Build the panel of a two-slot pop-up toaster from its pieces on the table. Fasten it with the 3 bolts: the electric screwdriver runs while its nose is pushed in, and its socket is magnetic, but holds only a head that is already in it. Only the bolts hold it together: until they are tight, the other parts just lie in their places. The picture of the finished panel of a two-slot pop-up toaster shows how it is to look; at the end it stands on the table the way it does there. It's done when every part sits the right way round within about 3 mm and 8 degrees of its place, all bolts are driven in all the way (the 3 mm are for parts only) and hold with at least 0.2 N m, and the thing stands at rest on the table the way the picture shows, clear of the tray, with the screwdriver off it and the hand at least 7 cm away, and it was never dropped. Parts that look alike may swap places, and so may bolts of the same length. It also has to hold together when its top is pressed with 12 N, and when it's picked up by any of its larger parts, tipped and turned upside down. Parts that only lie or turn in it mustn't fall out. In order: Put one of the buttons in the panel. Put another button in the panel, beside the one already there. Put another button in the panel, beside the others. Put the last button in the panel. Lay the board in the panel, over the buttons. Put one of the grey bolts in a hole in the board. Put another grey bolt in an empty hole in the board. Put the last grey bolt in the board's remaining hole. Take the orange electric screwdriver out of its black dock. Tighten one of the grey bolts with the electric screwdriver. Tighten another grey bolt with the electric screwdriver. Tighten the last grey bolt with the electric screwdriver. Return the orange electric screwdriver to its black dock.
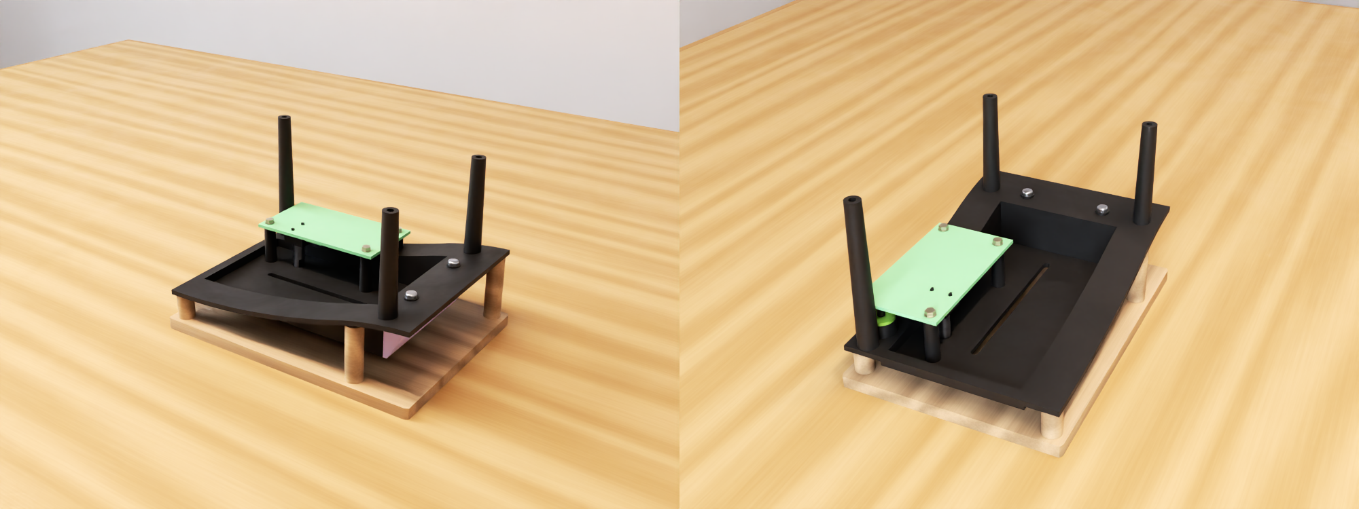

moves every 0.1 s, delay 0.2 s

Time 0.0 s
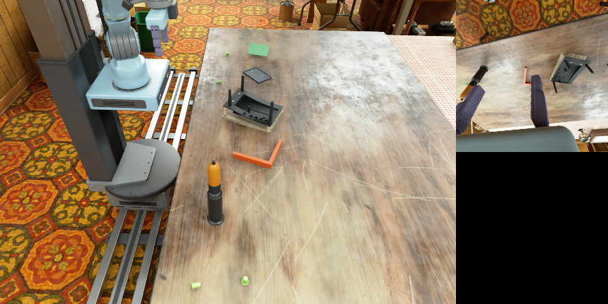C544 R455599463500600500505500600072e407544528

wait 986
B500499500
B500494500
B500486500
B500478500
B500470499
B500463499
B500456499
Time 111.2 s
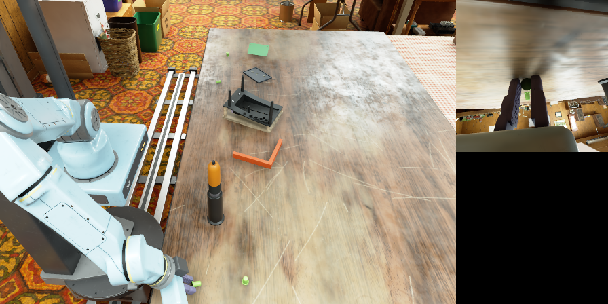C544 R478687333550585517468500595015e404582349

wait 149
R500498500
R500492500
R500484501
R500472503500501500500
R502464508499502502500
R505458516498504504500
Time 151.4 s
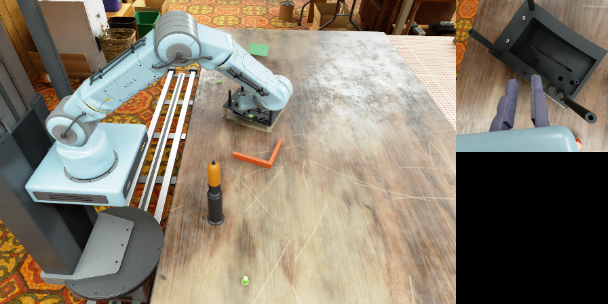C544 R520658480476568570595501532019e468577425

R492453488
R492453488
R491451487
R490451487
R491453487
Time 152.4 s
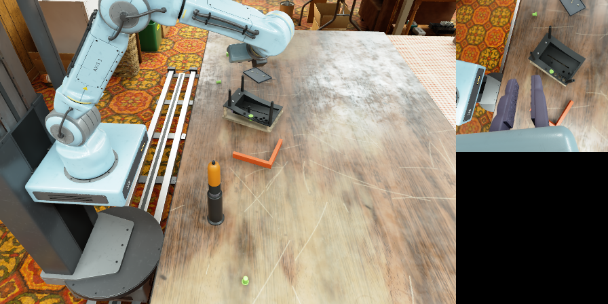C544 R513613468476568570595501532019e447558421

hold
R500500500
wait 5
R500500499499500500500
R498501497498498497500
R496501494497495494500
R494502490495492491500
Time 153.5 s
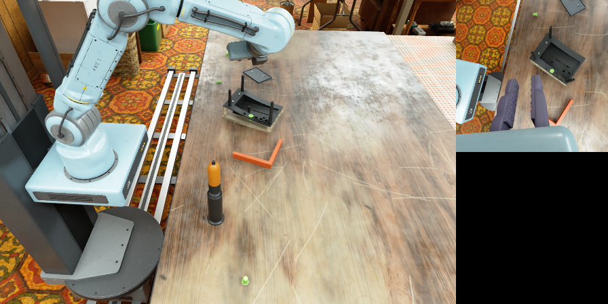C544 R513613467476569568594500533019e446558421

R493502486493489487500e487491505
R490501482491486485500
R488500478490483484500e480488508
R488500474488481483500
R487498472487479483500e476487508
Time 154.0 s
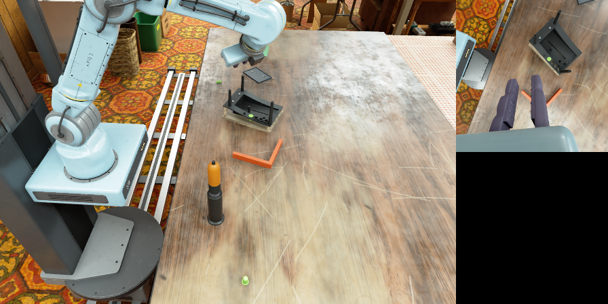C544 R508613458481582553582484554019e439553423

R486495469487477483500
R485493468486476485500e473488507
R484492467486476487500
R485491469487476489500
R485491469487478491500e476492506
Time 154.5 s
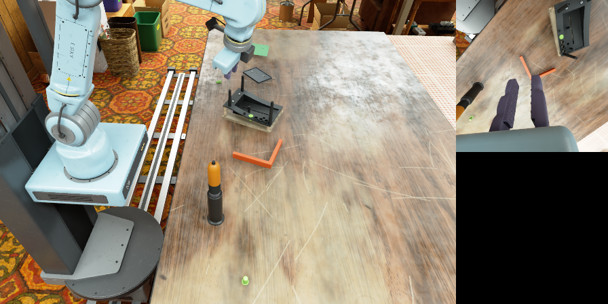C544 R500611442491596525545481587019e425546426

R486491474488481493500
R488491478490483495500
R490493480492486497500
R493495486494490498500
R496496492496494498500
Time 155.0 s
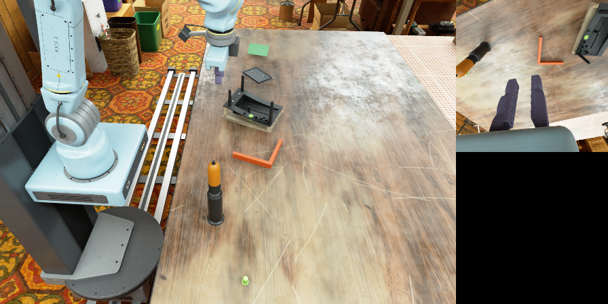C544 R493606428499600504510496599019e413543428

R498498497
hold
hold
hold
hold
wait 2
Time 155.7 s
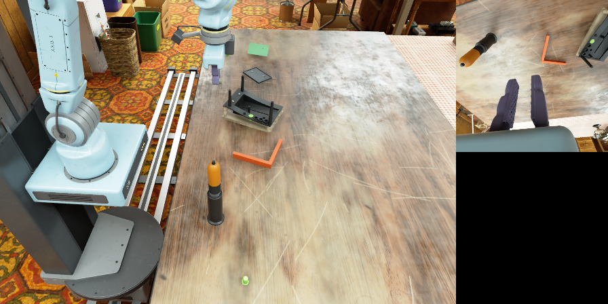C544 R492605426501600500505500600019e411543428

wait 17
B500492500
B500477500
R500500497 B500464500
B501459500
B501464500
B500478500
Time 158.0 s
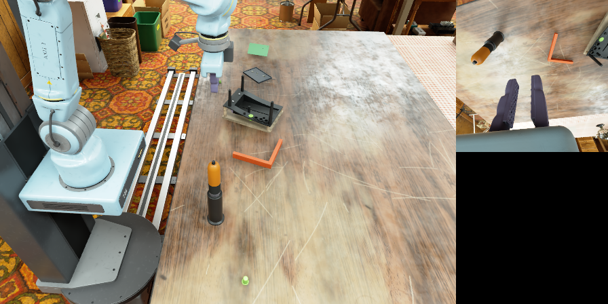C544 R491605412501600500505500600019e411543415

hold
hold
hold
hold
hold
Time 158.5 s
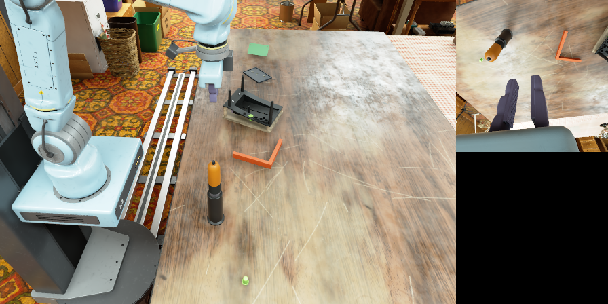C544 R491605407501600500505500600019e410543409

hold
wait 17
R500500499500501500500
R502502497500504499500
R504505492500508498500
R506509485499515496500
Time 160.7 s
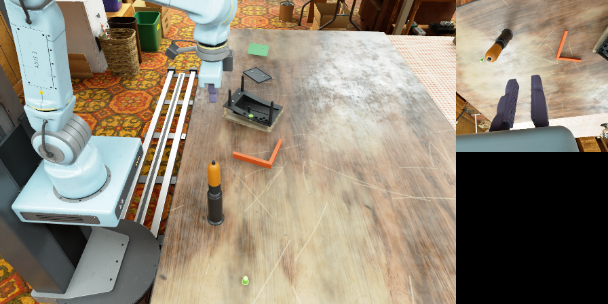C544 R492605406501600500508500600019e410543409

R507513478499522495500
R509516475498526494500
R512518473497529493500
R512517473496530494500
R512516471496530494500
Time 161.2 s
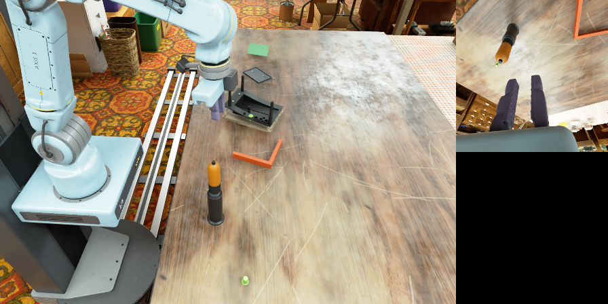C544 R496613395510599495547500588019e413543408

R511516470495530494500
R510516470494530495500
R510518471494530496500
R511519470493530497500
R512518470493529497500
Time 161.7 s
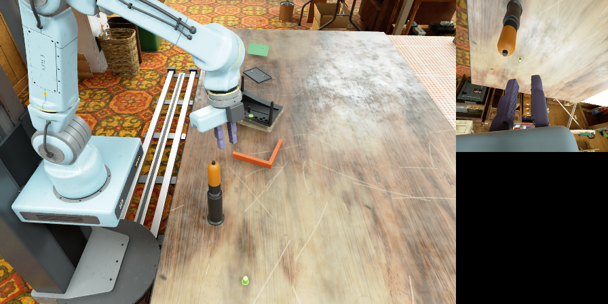C544 R502622379512597479588500548019e421546406

R513517471493530498500
R512517471493530499500
R511517472492530500500
R511518472492530500500
R511519472493530501500
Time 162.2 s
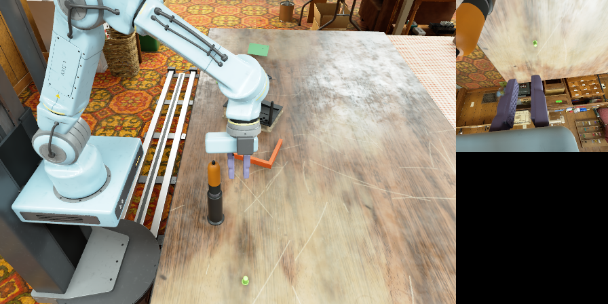C544 R509632363498593463600500494019e439553407

R511519471493530502500
R511518470493529503500
R511518469494529504500
R510520469494529504507
R508529474495525504500
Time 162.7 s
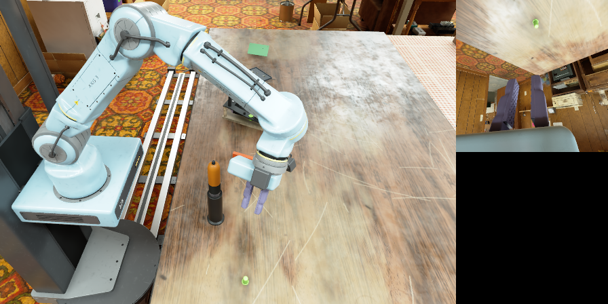C544 R515642347471587460581500441019e462571403

R507538480497519503500
R503542487498510502500
R499541493
R496535497
R495529498
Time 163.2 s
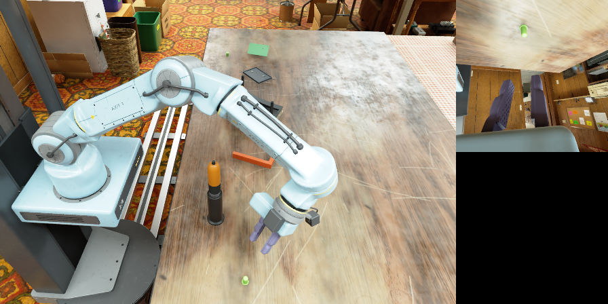C544 R518661337455583466560500420026e476591396

R496521499
R497514499
hold
hold
hold
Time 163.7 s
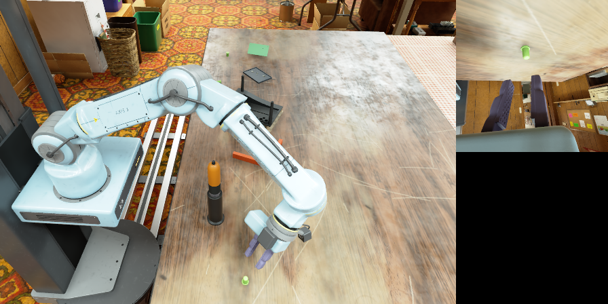C544 R516672336456583466561500421026e478594395

R500500500
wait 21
R500502500
R498506499
R496513497
R494521495
R494524495
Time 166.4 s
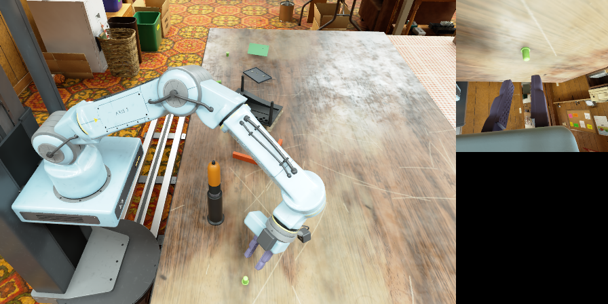C544 R515673336456583466561500421026e478595395

R493522495
R494517495
R495512496
R497507498500500500486
hold
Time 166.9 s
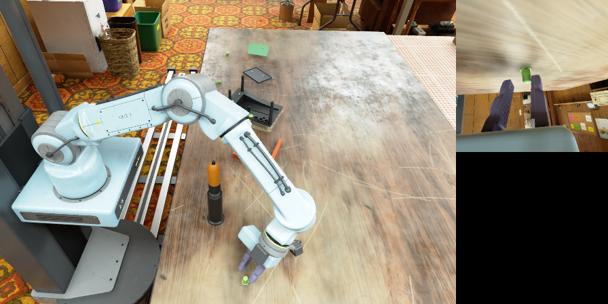C544 R512684333456583466561500421026e480599393

hold
R500500500
R500500500500500500496
hold
hold
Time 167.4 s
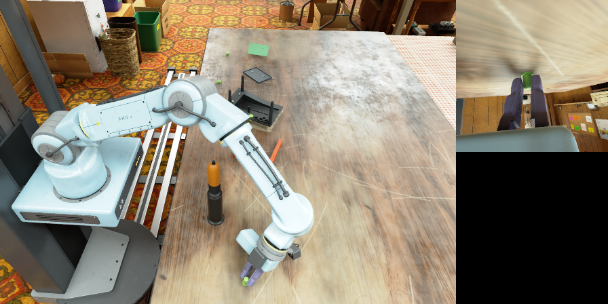C544 R511685333456583466561500421012e480599393

hold
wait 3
Re504505509
hold
hold
hold
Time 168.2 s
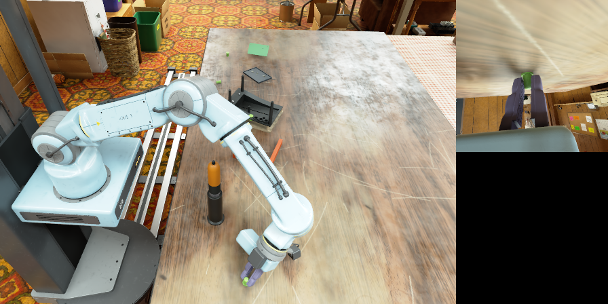C544 R511685333456583466561500421011e481601395

R500499500502501498500
R500497500504500495500
R499495499507500491500
R499494500509500488500
R499494499511500486500
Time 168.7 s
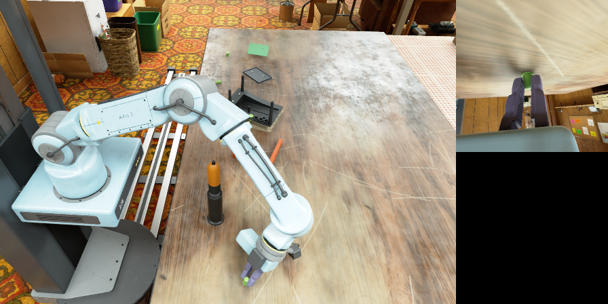C544 R511685333460586469561500421011e478596393

R500495501511500485500
R500497500511500485500
R500499500512500485500
R500500500512500485500
R500500500511500485500
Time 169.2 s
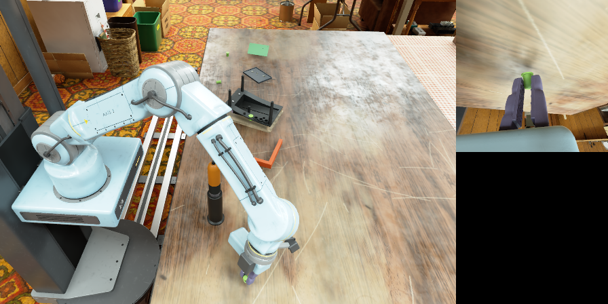C544 R511682333485598488561500420011e468585381

R500500500511500485500
R499499500511500485500
R499499500512500485500
R500500500512500485500
R500501499511500485500
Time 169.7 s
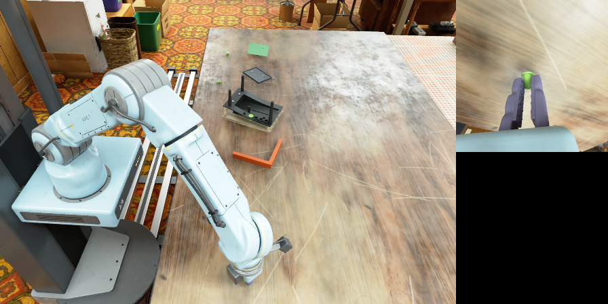C544 R511682333513599509560500420011e455579366

R499500500511500485500
R499500500512500485500
R499500500512499485500
R500501500511499485500
R500502500511500485500
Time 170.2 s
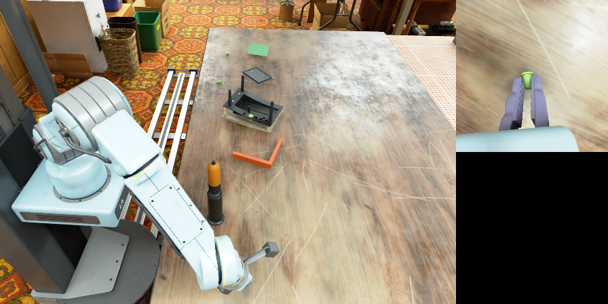C544 R511682333539587529560500420011e441581348

R500504500512500485500
R499506500512500485500
R499507500510500487500
R500505500508500490500
R500503500505500494500
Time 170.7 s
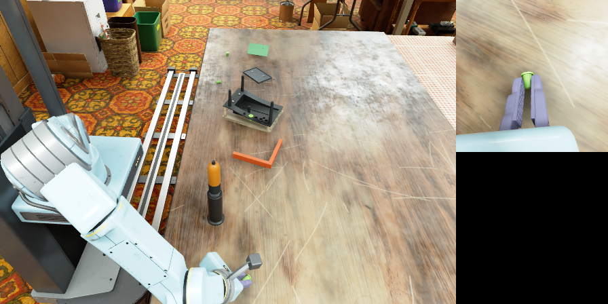C544 R511684333560566545560500420011e428592331

hold
hold
hold
hold
Re532485524
hold
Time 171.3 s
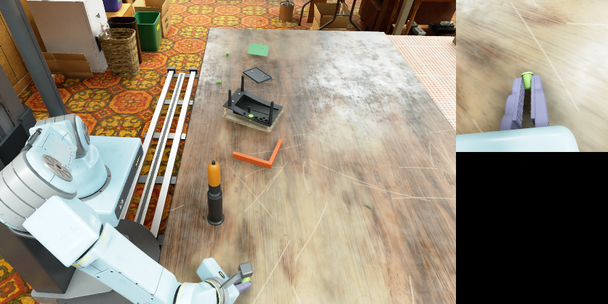C544 R511685333565559549560500420011e425596328

hold
hold
R500500500
hold
hold
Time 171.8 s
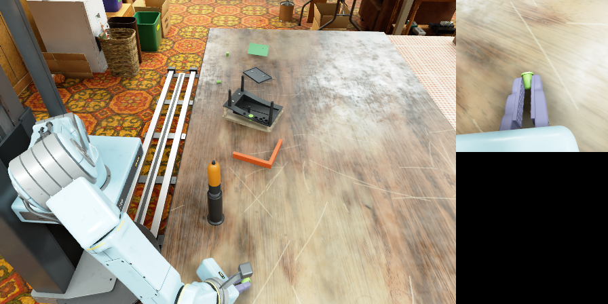C544 R511685333565559549560500420011e433592334

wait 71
R500500500500500500516
hold
hold
hold
hold
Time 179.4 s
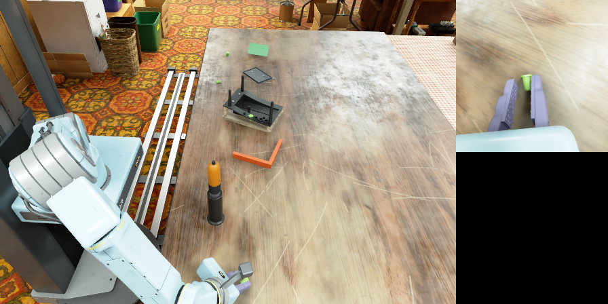C544 R511685333565559549560500420026e433592334

R499497498
R498493495
R493484491
R487476488
R486465494
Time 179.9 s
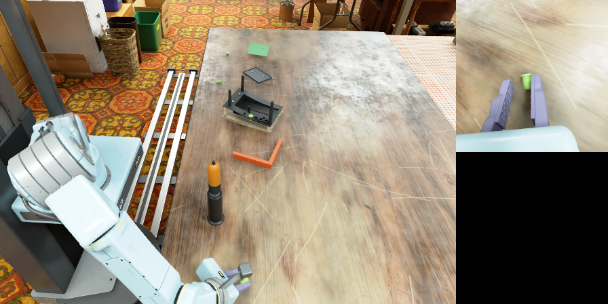C544 R510683331565559549560500420027e432590335

R490456503
R495452512
R498452518
R500453521
R500452520
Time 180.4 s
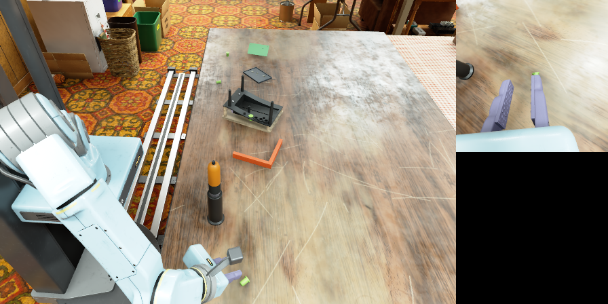C544 R505661332565559549560500420027e425573345

R500452521
R501454521
R501454522
R500453522e486479529
R500456521
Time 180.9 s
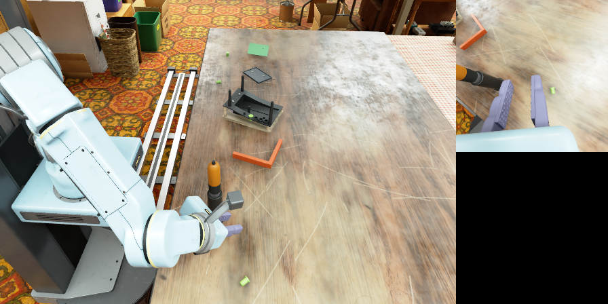C544 R505635343565559549560500420027e419557363

R500461518
R500471515
R500480509
R500489504
hold
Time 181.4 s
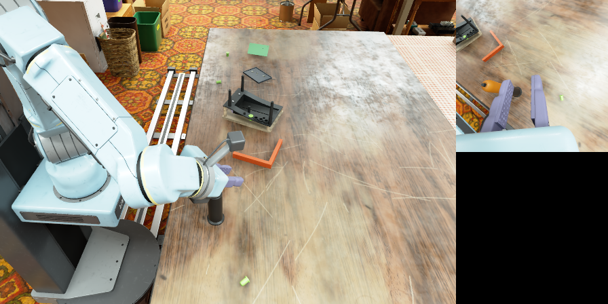C544 R505615353565559549560500420027e414550375

hold
hold
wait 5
R500500502499499500500
R501500505497496500500
R501501509495493499500
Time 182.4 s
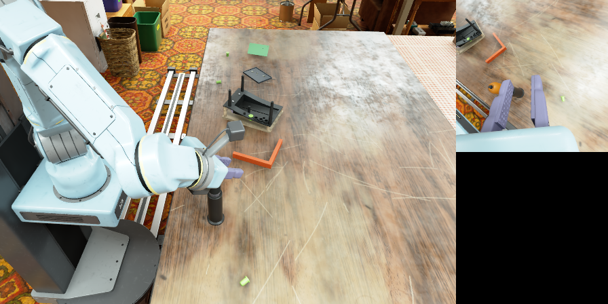C544 R505613354565559549561500420027e413550375

R501502514493491499500
R501501518491488499500e504498509
R501501522489485499500
R500502524487482498500e506498512
R499502526486479498500
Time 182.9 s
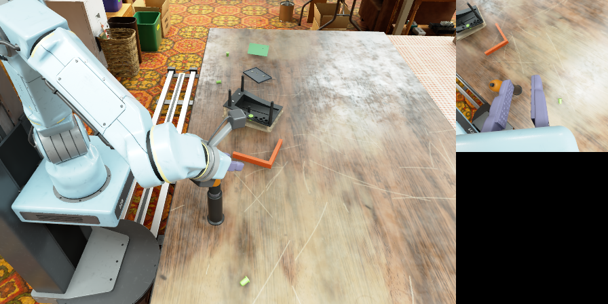C544 R505614361557564552573489433027e415549379

R498501528485476498500e506497516
R497501530484474497500
R496501531483473497500e504496518
R494500529483472497500
R493499529483470497500e502496520
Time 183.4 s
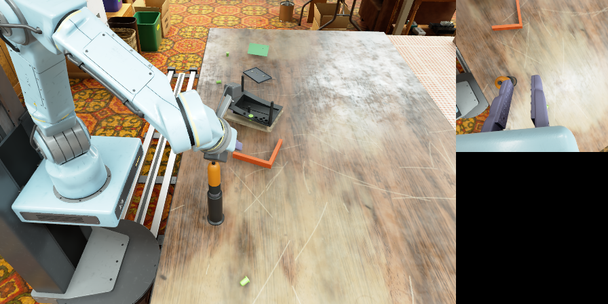C544 R504615376538576552593471475027e417547387

R492498527483469497500
R492497526483468497500e500496519
R491496523484468496500
R491496523485469497500e497497518
R491495520486470497500
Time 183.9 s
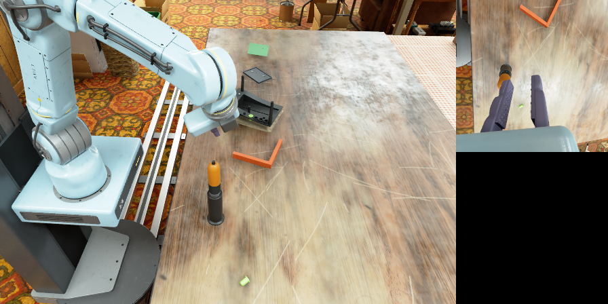C544 R500614391516590540586467540027e417545397

R492493518486470498500e495497516
R492493515487472498500
R493492514488474499500
R493492511489477499500e494498512
R494493510490478499500
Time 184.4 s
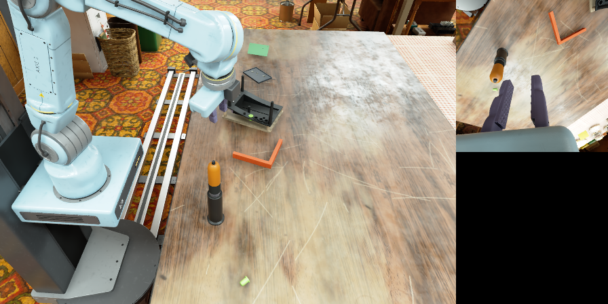C544 R495610401503598521548480585027e414544404

R495493509491480499500
R496493506493484500500
R497494506494487500500
R497495505495490500500
R498497503497493500500
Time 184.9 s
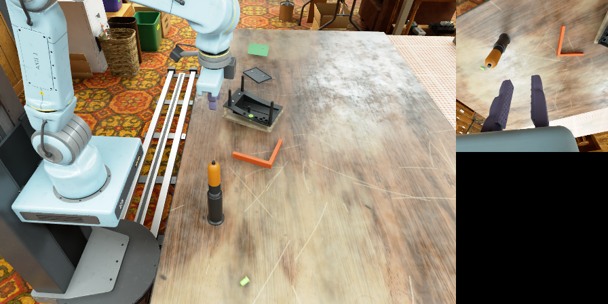C544 R492606406500600505514495599027e411543408

hold
R500500500499499500500
hold
hold
hold
